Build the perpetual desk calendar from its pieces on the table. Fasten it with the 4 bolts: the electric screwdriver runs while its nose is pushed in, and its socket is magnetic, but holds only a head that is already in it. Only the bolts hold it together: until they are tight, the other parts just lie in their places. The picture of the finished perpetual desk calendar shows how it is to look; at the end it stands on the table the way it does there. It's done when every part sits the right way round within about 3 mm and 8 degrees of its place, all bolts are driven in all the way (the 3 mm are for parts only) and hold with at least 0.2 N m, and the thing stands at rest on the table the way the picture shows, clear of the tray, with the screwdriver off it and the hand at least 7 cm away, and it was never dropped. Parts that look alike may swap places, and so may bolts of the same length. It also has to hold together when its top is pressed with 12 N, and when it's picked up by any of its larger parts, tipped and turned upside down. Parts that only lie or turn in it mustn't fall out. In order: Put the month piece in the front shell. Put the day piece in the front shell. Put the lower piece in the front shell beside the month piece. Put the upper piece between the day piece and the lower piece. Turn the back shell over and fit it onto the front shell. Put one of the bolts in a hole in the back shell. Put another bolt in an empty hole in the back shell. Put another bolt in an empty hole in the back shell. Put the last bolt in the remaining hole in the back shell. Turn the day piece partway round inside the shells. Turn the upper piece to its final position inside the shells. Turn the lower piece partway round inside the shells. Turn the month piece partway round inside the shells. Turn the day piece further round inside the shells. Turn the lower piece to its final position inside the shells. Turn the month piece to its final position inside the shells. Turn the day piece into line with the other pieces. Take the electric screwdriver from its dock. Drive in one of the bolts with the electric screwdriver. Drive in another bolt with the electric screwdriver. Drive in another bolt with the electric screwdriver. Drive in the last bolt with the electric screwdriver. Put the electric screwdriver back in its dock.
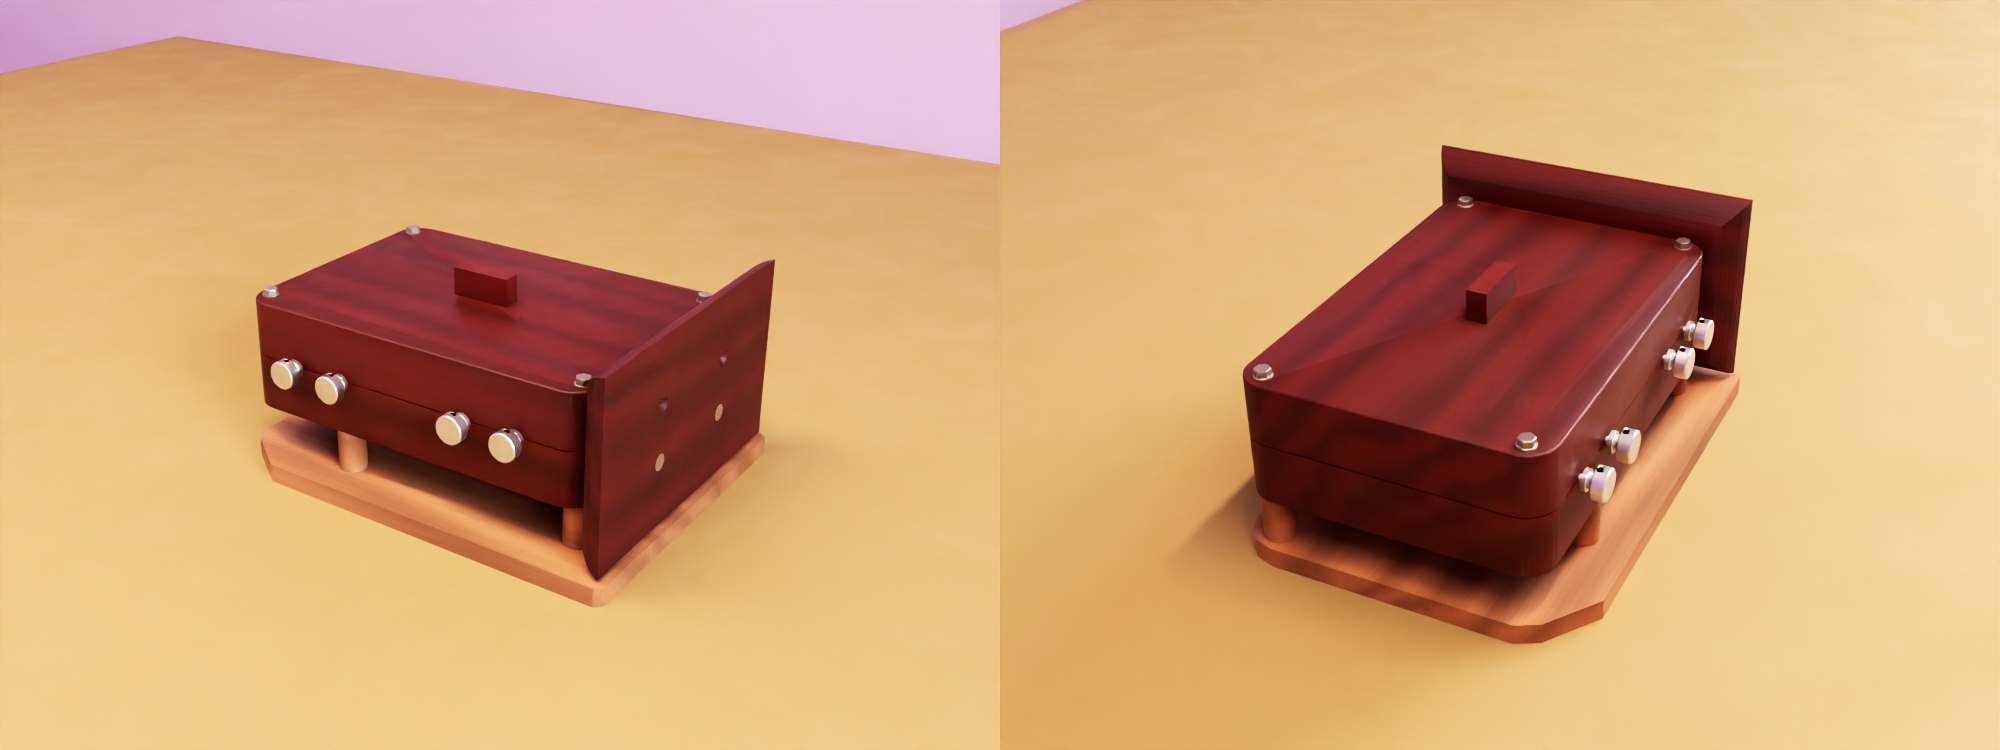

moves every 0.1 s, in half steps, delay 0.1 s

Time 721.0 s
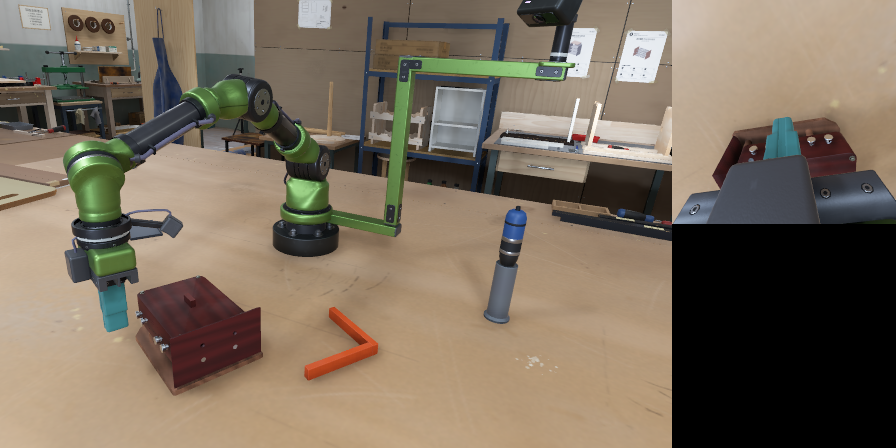C521 R425595389500600500436500577000e461519455

hold
R500500500
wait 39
R501500503503500503500
R503500508508500508514
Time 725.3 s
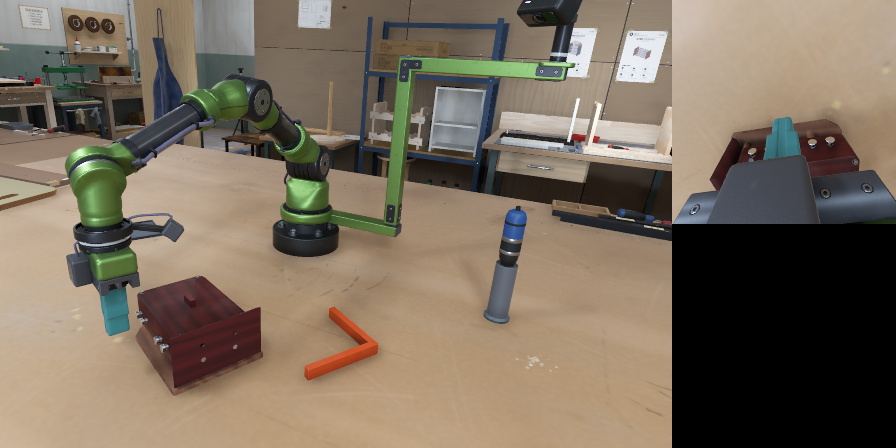C521 R426596389500600500436500577000e461519455

R505502515512500512508
R506502522520500515512
R507500529526500520500
R511500531529502523504
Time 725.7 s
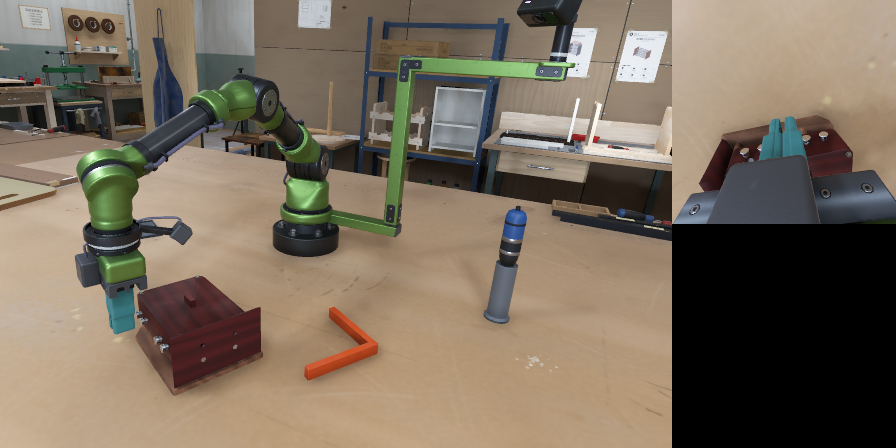C521 R426597392492599509436488576012e465519453

R508500527526502522500
R506500522521500517500
R503502514513500510500
R501502509507500505500
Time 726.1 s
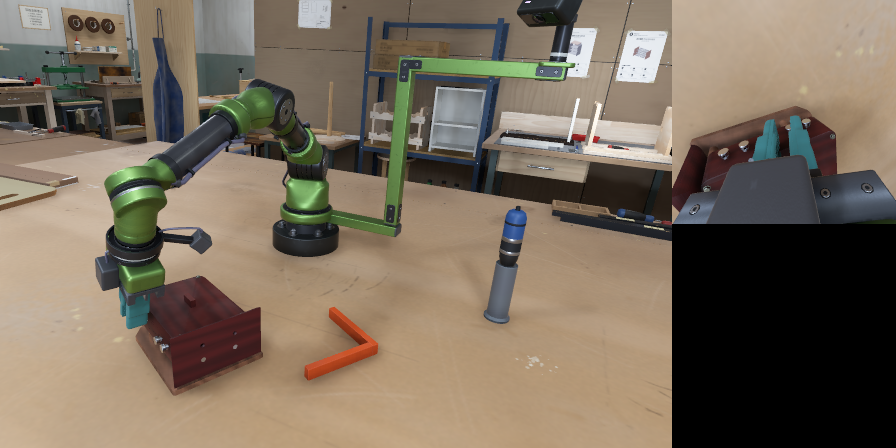C521 R428597398477593527441464572016e472521450

R500504504
R500508504502500501504
R498512504
R496514505
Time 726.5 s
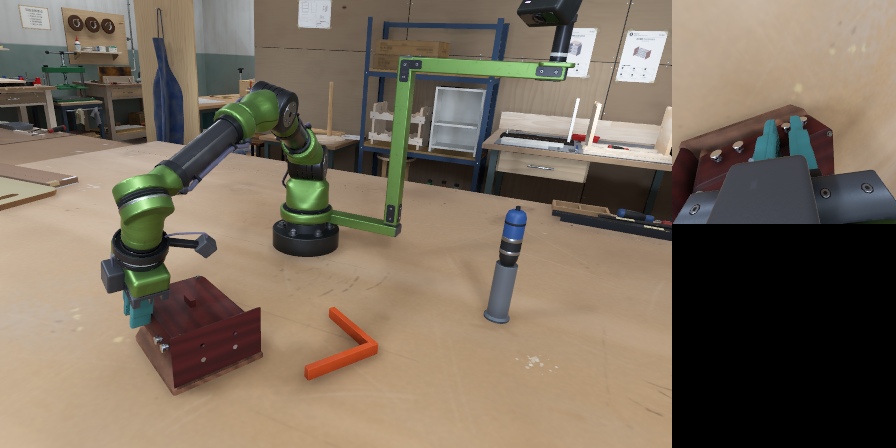C521 R428598399475592530442461571016e473522449

R496514505
R498512506500500500497
R498508504
R499506502
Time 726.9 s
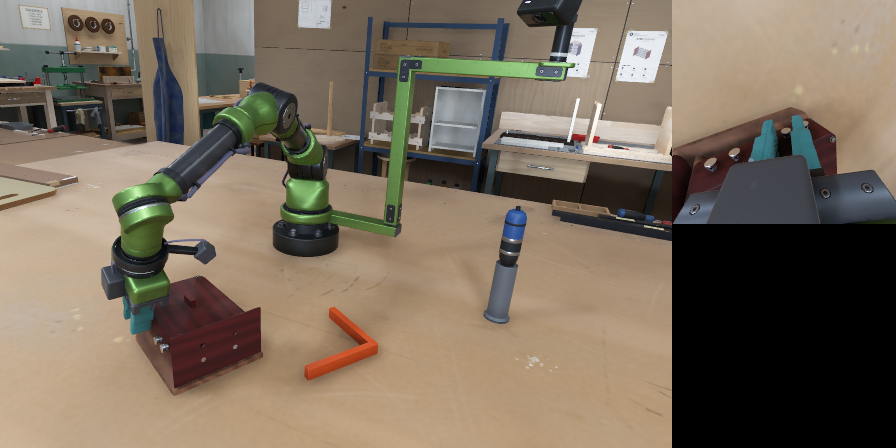C521 R427600400475592531442460571020e473522449

hold
hold
R501500498500500500483
hold
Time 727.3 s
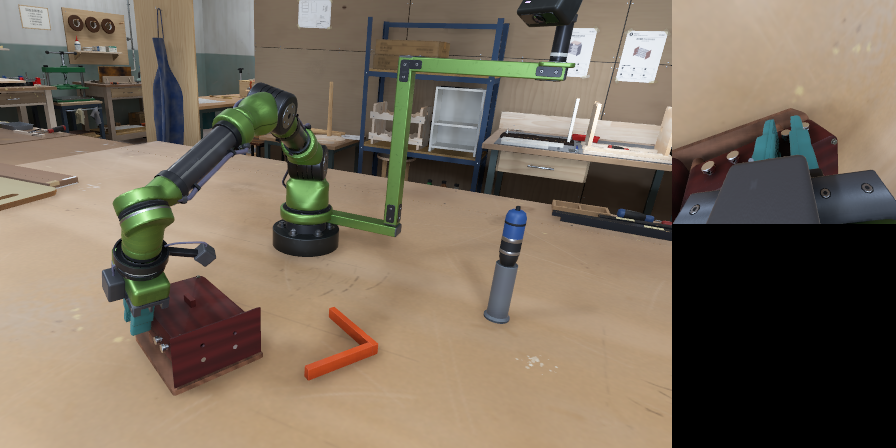C521 R427601401475592530442460571017e473522449

R501500498
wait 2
R501500498498500499500
hold
R501500498496500498500
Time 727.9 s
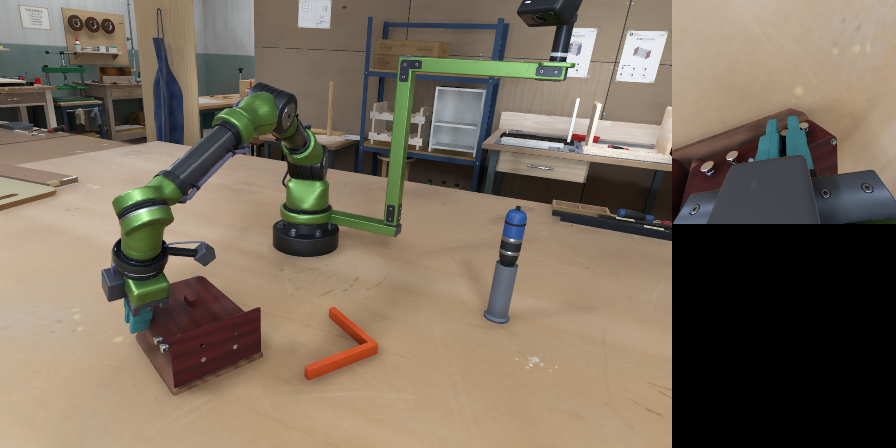C521 R427601401475592530442460571011e473522449

hold
R501500498495500496500
R501500498495500496500
R501500498495500496500
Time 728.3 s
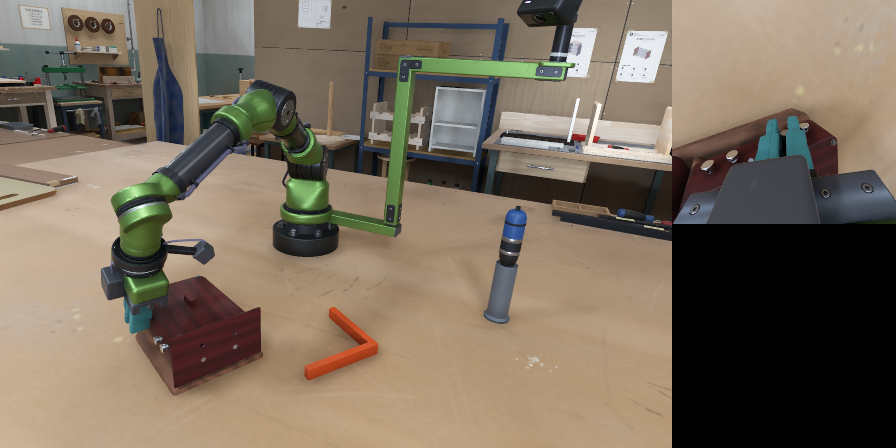C521 R427601401477593528441463572011e472521450

R501500498495500496500
R501500498495500496500
R501502498495500496500
R501502498495500496500
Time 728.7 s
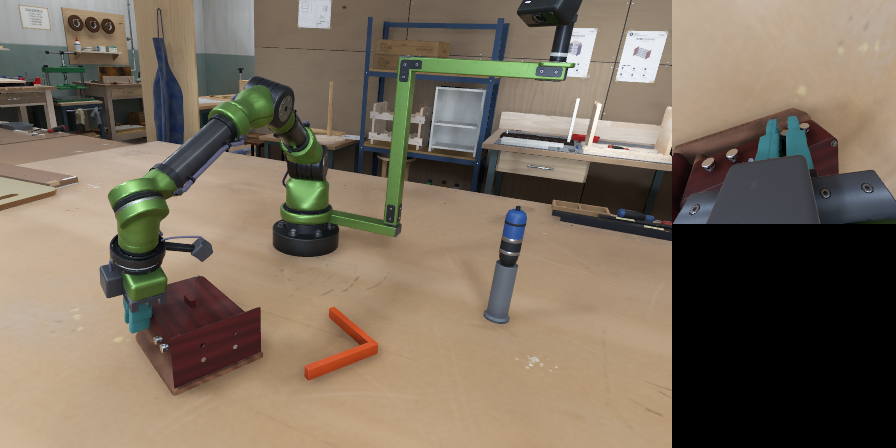C521 R427601401479594526440467573011e471520451

R501502498494500498500
hold
R501502498496500498500
hold
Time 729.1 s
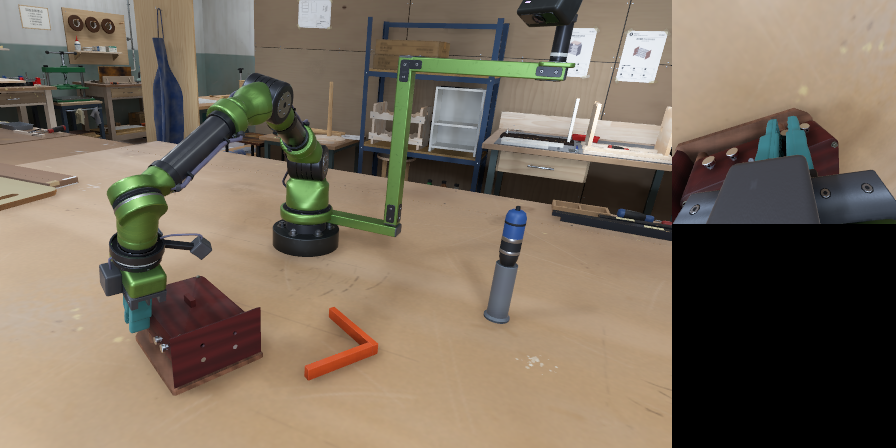C521 R427601401480595523440470574011e471518452

R501502498498500499515
R501502498500500500506
hold
hold
hold
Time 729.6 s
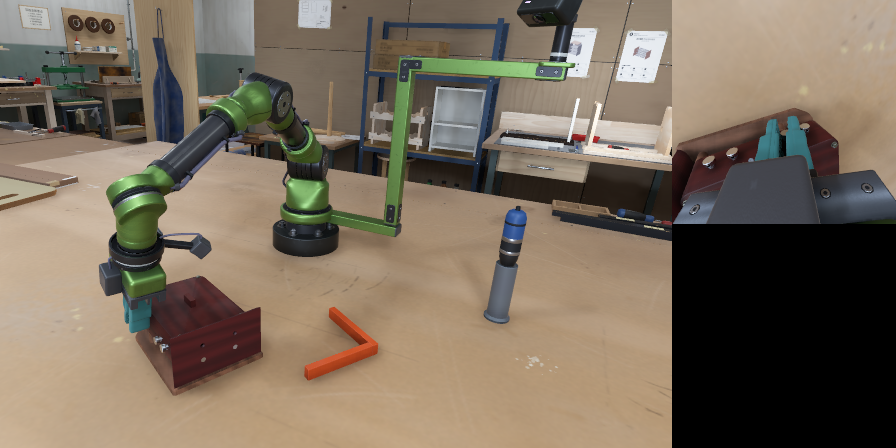C521 R427601401481595523440470574011e471518452

hold
hold
hold
hold
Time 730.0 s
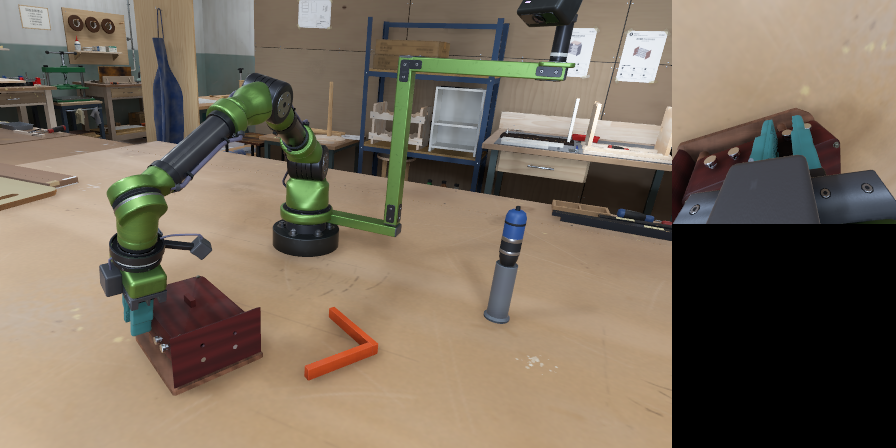C521 R427601400481596522440470574017e471518452

R500496500
R501492498
R502486496
R504482495500498500503
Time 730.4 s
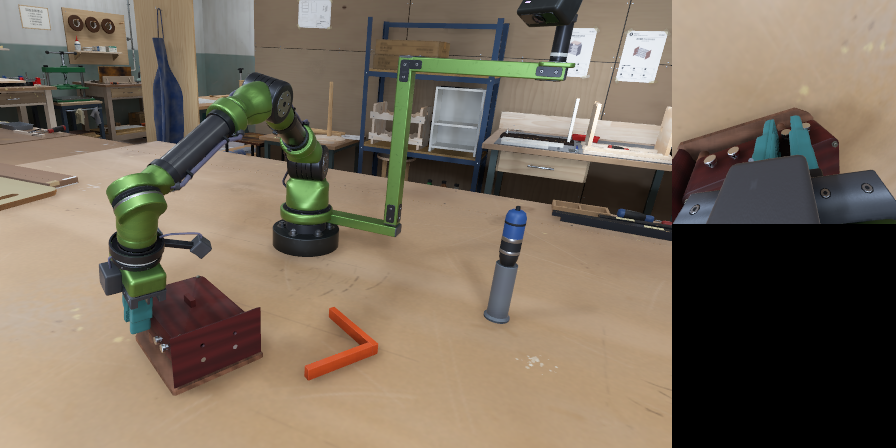C521 R427601400481596523440470574017e471518452

R504484491497500497500
R501490487492500492492
R496494479485500489500
R494496469480500485486
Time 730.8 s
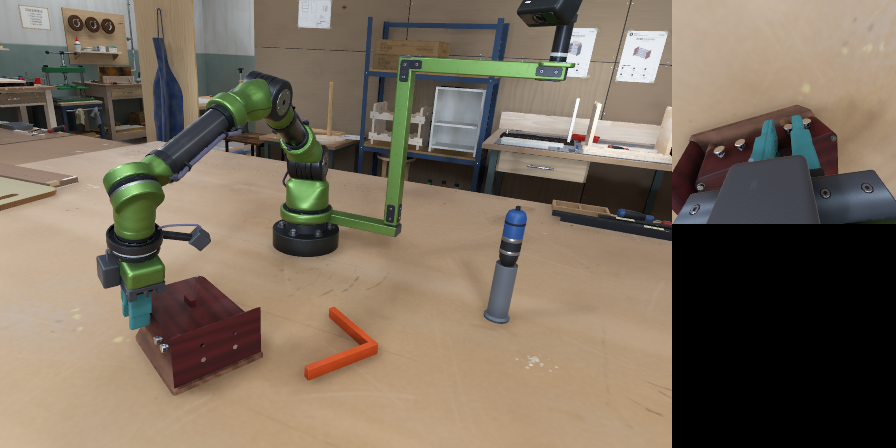C521 R428598399483597520439474575020e470517453

R493496465477500482500
R494496467477500482488
R496496474484500487500
R498498484491500492500
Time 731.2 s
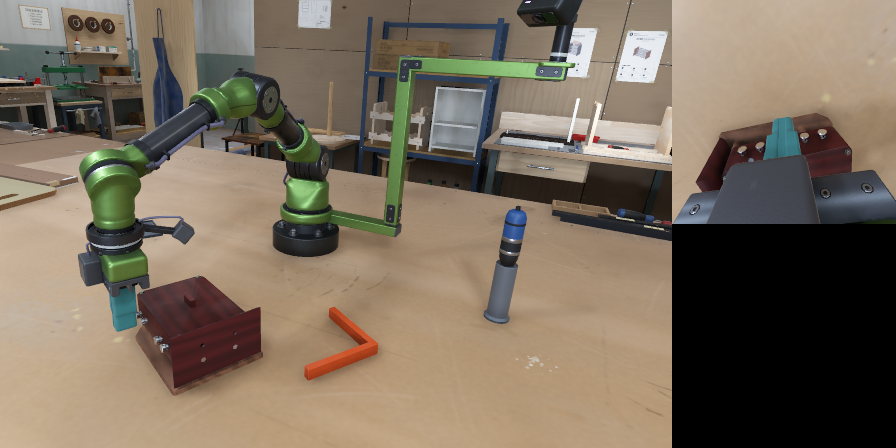C521 R427597392495600504437494577000e464517455

R499500493495500496500
hold
hold
hold
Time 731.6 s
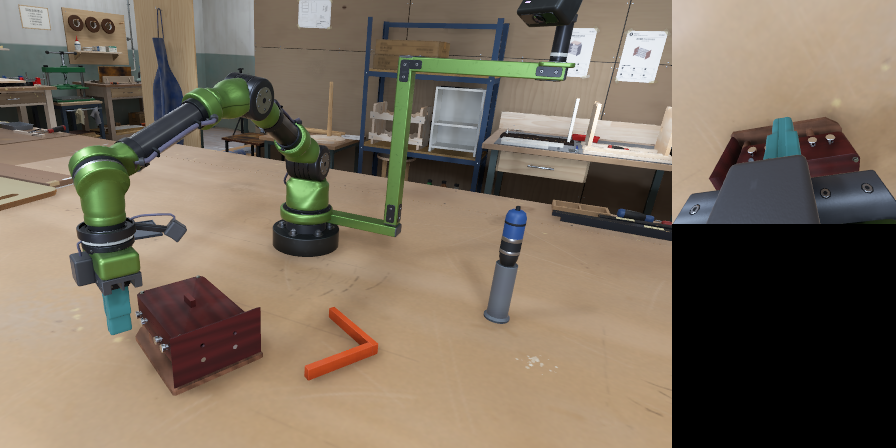C521 R426596389499600500437500577000e462518455

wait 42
R500498500
R500494500
R500484500
R500468500
R501454503500500500514
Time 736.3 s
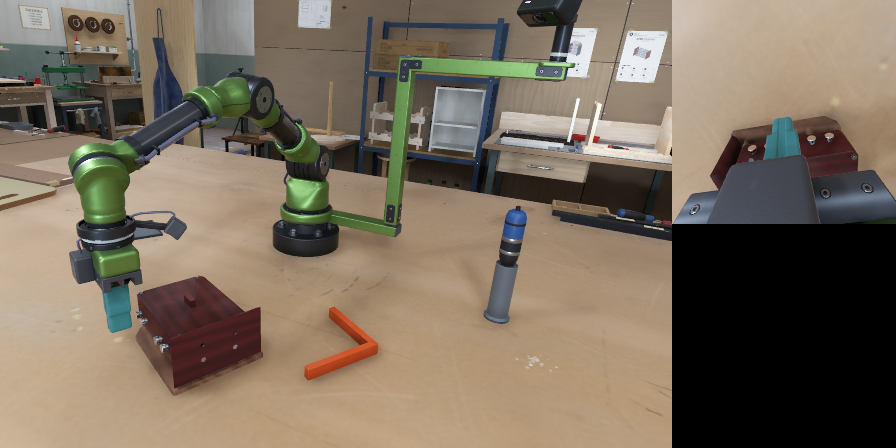C521 R426595390499600500437499577000e462517455

R502444505500500500512
R502438510500500500531
R503430514
R501428518500500500540
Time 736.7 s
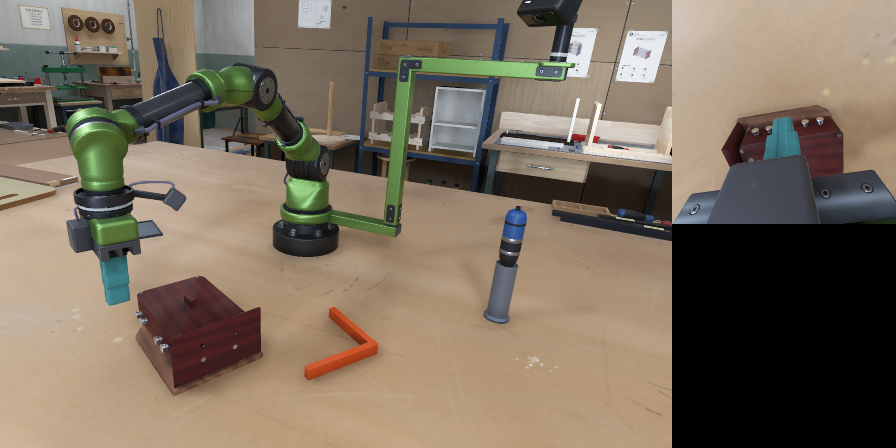C521 R426583391499600500437499577003e463513458

R500428520500500500533
R502430520501500498533
R501438518
R501450513500500500509
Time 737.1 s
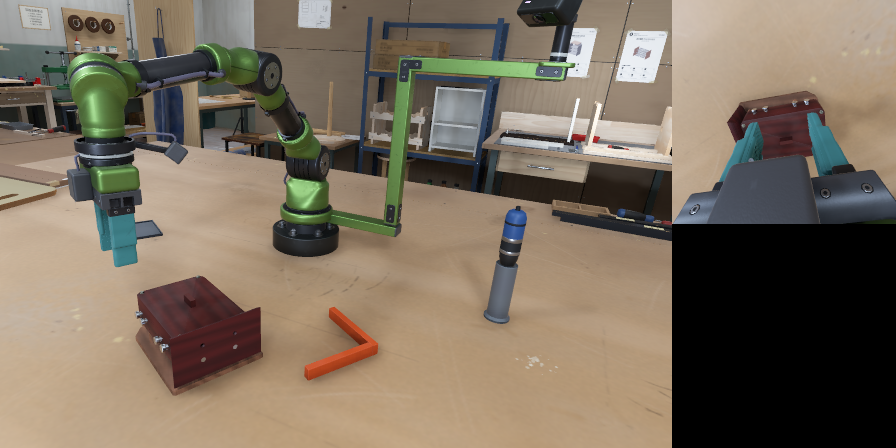C521 R427567395499600500437500577061e465507463

R500466511
R501480507
R501492503
hold
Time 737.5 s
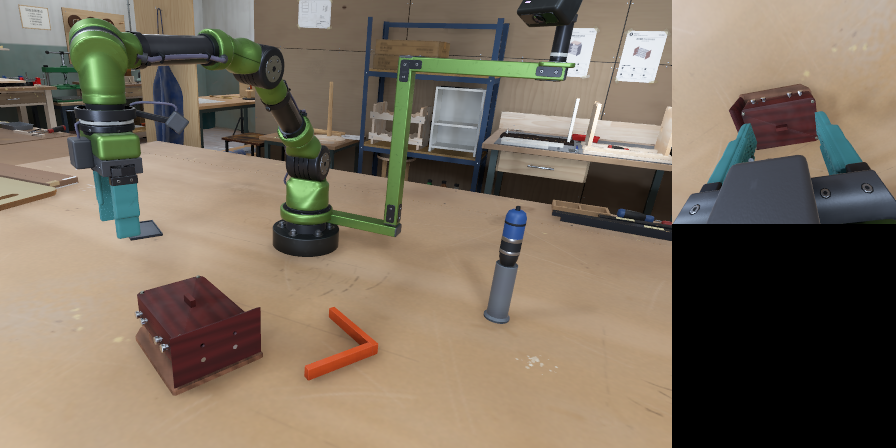C521 R427559397499600500437500577070e465505465

hold
hold
hold
hold
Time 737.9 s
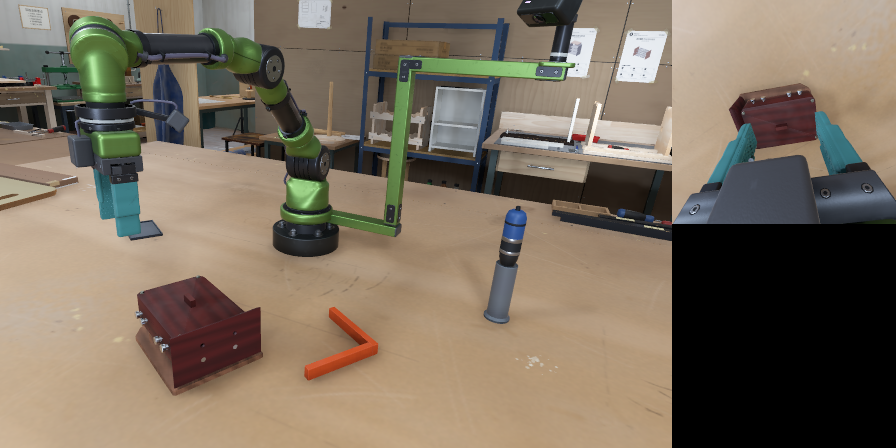C521 R427559397499600500437500577070e465505465

hold
hold
hold
hold
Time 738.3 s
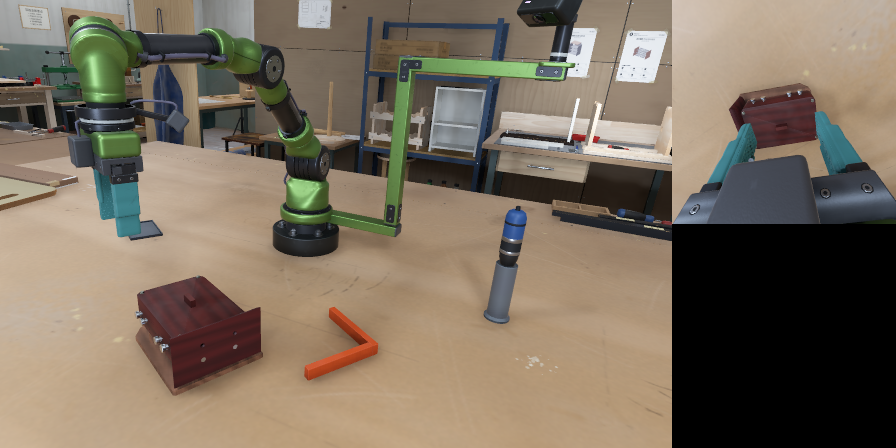C521 R427559397499600500437500577070e465505465

done
